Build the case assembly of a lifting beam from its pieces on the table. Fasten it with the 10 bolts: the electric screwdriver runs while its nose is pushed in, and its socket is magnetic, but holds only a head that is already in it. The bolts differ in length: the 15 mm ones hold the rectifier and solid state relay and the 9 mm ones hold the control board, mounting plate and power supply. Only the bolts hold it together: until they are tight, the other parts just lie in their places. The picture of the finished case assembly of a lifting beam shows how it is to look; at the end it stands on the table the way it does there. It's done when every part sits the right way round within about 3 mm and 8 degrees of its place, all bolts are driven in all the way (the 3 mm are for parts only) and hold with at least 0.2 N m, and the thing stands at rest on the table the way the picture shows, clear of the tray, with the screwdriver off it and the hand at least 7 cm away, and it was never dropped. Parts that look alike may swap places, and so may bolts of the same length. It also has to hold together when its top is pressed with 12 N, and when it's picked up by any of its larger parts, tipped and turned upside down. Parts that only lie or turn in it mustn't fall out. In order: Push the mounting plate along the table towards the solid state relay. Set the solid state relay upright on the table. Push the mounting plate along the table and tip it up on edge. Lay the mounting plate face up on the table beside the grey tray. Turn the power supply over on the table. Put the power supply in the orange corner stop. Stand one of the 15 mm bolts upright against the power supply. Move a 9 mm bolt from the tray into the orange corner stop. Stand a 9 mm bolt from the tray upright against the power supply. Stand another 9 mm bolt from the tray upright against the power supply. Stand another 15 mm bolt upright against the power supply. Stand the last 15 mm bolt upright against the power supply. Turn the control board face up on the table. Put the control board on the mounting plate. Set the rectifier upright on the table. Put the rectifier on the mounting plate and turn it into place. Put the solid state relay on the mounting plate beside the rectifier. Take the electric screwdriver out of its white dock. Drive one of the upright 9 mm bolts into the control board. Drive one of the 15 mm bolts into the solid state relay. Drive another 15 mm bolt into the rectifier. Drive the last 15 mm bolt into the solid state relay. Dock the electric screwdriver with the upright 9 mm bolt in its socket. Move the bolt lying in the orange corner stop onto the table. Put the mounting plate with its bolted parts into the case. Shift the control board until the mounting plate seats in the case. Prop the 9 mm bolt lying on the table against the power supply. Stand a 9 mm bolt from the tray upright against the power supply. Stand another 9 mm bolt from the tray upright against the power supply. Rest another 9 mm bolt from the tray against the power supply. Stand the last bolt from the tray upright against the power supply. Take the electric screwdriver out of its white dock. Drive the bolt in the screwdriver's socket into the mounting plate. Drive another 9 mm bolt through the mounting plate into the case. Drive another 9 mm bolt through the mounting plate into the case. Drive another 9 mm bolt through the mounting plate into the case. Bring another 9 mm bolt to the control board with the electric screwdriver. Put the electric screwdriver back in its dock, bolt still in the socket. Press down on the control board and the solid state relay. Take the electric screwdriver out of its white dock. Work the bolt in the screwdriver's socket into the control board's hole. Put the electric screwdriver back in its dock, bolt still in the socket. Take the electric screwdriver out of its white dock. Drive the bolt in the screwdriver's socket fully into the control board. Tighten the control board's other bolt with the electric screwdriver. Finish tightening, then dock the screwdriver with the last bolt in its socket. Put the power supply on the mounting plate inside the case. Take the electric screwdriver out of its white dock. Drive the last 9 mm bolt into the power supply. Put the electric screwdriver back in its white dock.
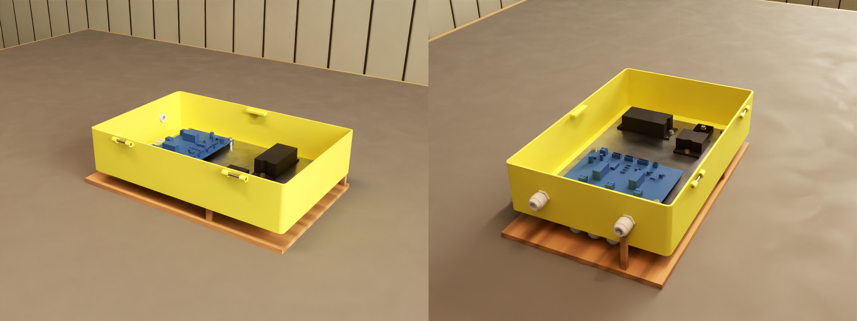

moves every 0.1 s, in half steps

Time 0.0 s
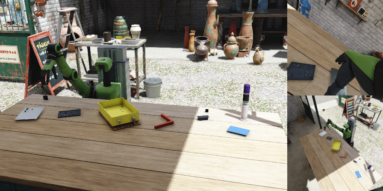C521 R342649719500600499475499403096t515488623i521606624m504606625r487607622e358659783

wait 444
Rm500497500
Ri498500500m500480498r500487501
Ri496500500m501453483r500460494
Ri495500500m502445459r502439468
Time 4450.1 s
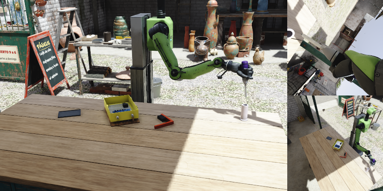C521 R653631658530508405595508531000t535564603i520535572m506534572r491530567e553645724

Rm500506480
hold
hold
Rr499511479
Rt497511494
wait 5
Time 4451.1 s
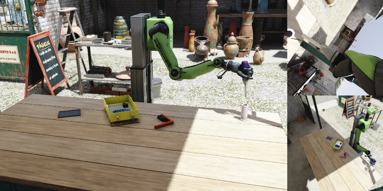C521 R653631658530508405595508531000t535563604i520535572m506534572r491530567e553645724

hold
Rt496512492
hold
hold
hold
Rm499507480
Rt497512492
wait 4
Rt497512491m500507481
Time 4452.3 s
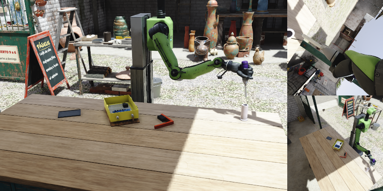C521 R653631658530508405595508531000t535564603i520535573m505535572r491530567e553645724

hold
Rt498511492
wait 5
Rm501507481
Rt498510493
hold
hold
Rt498510494
Rm500507481
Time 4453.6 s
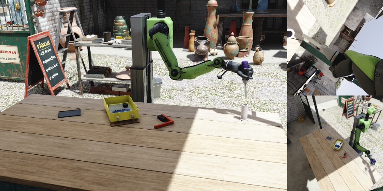C521 R653631658530508405595508531000t536564602i520535572m506535572r491530567e553645724

hold
Ri501510479
Rt498510494
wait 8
Rm499507481
hold
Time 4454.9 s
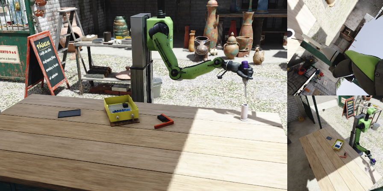C521 R653631658530508405595508531000t536564603i519535572m505535572r491530567e553645724

hold
hold
Rm500507481
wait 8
Rr499511480
hold
Rt497510494
hold
hold
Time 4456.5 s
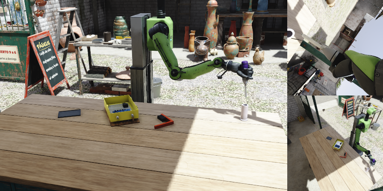C521 R653631658530508405595508531000t536564603i519535572m505535572r491530567e553645724

Rm501507481
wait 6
Rm500507481
hold
Rt498510493
hold
hold
hold
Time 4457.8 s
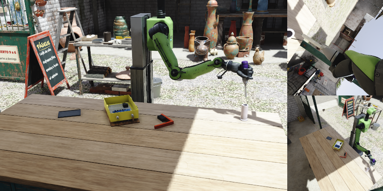C521 R653631658530508405595508531000t536564602i519535572m506535572r491530567e553645724

Rt498510494
hold
Rm500507482
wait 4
Ri502510479
hold
hold
hold
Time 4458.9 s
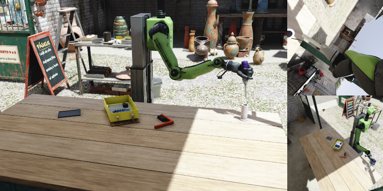C521 R653631658530508405595508531000t536564603i520535572m506535572r491530567e553645724

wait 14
Rr500511480
hold
hold
hold
Rm499507481
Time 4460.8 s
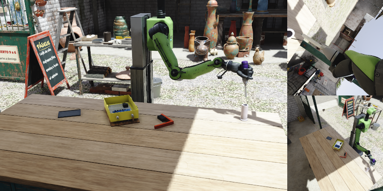C521 R653631658530508405595508531000t536564603i520535572m505535572r491530567e553645724

hold
hold
Ri501510479r499511480
hold
Rm500507481
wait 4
R500492504
R500480504e501482502
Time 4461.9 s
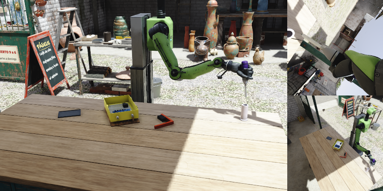C521 R653631658530508405595508530000t536564603i519535572m505535572r491530567e553645724

R500462504e501464502
R500450504e501448502
R500442504e501444502
R502436504e501436502
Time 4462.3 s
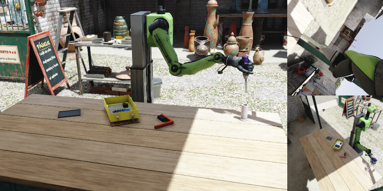C521 R653621658530508405595508530000t536564603i519535572m505535572r491530567e553636724

R501436502e499432503
R499442503e497432504
R500450504m501507481e495438504
R500464504i502510480e495448504
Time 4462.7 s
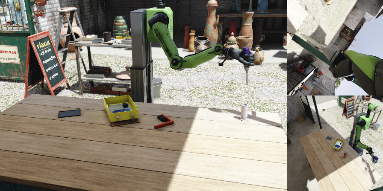C521 R653609658529508405595508530000t536564603i519535572m505535572r491530567e553625724

R500482504e495466504
hold
hold
hold
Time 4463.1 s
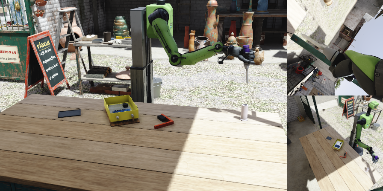C521 R653607658530508405595508531000t536564603i520535572m506535572r491530567e552621724

R502496504m500507481
Ri501510480
hold
R498498501 B500500496
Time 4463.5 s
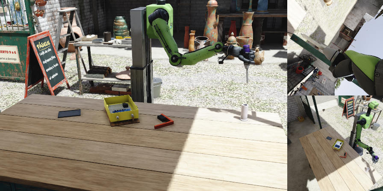C521 R653607658530508405595508531000t536564603i520535572m506535572r491530567e553621724

R488498494503502501500 B500500488
R471498481503504501500 B500500476
R452498468503506501500 B500500465
R440498462503508501500 B500500454
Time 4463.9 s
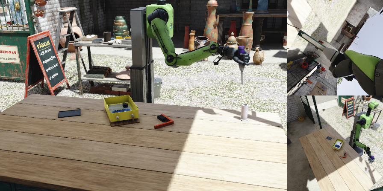C521 R638607647521509403597508522000t536564603i519535572m506535572r491530567e542620719

R436498464503508501500 B500500445
R439498469503508501500r499511480 B500500437
R444498476503506501500 B500500430
R449498482503506501500m499507481 B500500424
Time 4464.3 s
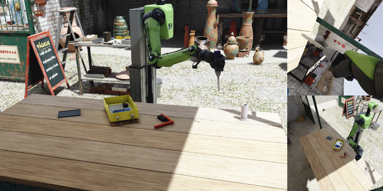C521 R592607623498509400600508499000t536564603i519535572m506535572r491530567e513617713

R456498487503506501500 B500500419
R463498493 B500500417
R475496499501502502500 B500500417
R488498503503502501500 B500500417
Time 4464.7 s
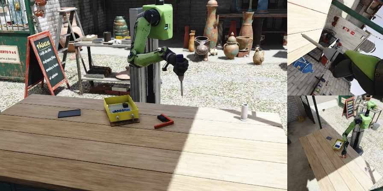C521 R535607610472509405596509472000t536564603i519535572m505534572r491530567e481615717

B500500419
R509498505502500499500m500507482 B500500424
R521498503500498500500i502510480 B500500429
R534500502500496500500 B500500436
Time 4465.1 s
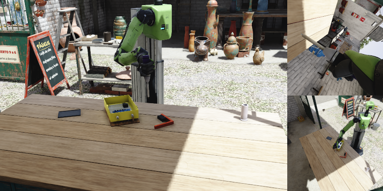C521 R489607612451510413587509452000t536564603i519535572m505534572r491530567e460615728

R544500499500494500500 B500500444
R554502497500494500500 B500500453
R561500493499492498500 B500500464
R568502490501492497500 B500500475
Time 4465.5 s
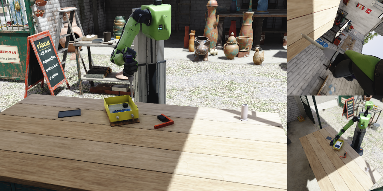C521 R470607616443509418582509444000t536564603i520535572m505534572r491530567e455618735

R575500486502492499500 B500500487
R580500487502490499500
R573500490500490500500
R553500495m501507482
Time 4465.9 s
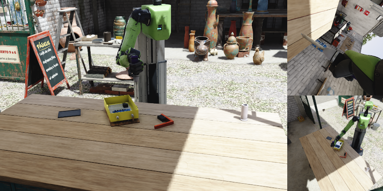C521 R479607614446508416584508447000t536564603i520535572m505534572r491530567e465620733

R530500499502496499500
R516500501
hold
hold
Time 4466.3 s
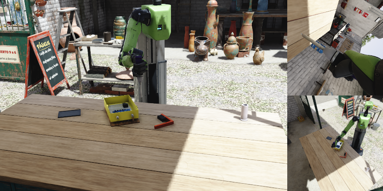C521 R483607613447508415585509448000t536564603i520535572m506534572r491530567e468621732

hold
Rm500507481
R504498503
R501498502
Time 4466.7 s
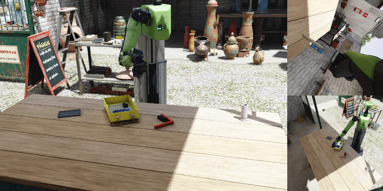C521 R484607613448509415585508448000t536564603i520535572m506534571r491530567e468621732

hold
R501498502
hold
R492500515500500500500
R478504533501500502500i501510480
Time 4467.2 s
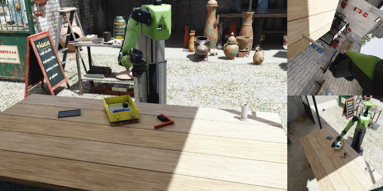C521 R482607615447508415585509448000t536564603i520535572m506534571r491530567e467621733

R464512555501498506500m499507482
R458516571501496506500
R458524584501494506500
R464528592503490507500
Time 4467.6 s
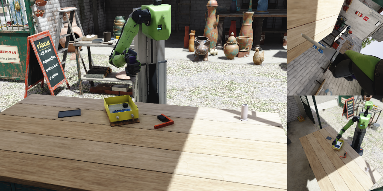C521 R473611629450505414586513451000t536564603i519535572m505534571r491530567e451623744

R473538597505482506500
R485542594506474504500m500507482
R494542580507468501500
R501536564509464500500
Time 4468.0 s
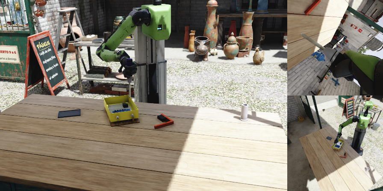C521 R471619646467507406593517468000t536565602i519535572m505534571r491530567e428613759

R507534552509462500500i502510480
R510532544509462500500
R510542544509464500500
R509554551509468500500
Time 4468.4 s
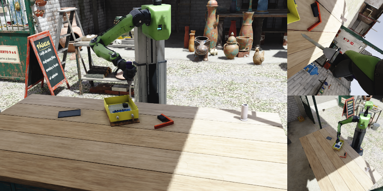C521 R474628655492511401598518494000t536565602i520535572m505534571r491530567e417600763

R504566551509480500500
R497572541508498498500
R495568527506510499500m501507482
R493560514504516500500
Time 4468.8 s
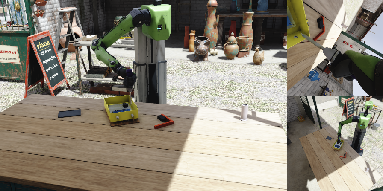C521 R474642662493515401598518495000t536565602i520535572m506534571r491530567e418606770

R494546505503514501500
R495536503503512501500
R497526504503508501500m500507482
R499518503
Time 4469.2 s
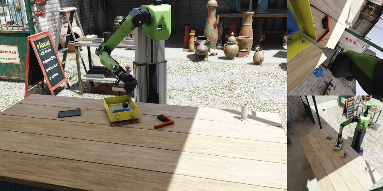C521 R473650663485515402598518488000t536565602i520535572m506534571r491530567e424615774

R499510503502502499500e507510506
hold
hold
hold
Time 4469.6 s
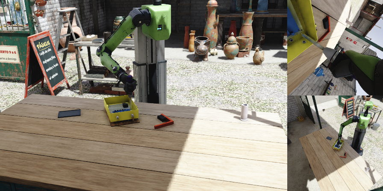C521 R473651662484515402597518487000t536565602i520535572m506534571r491530567e425617775

hold
R499498503
hold
hold
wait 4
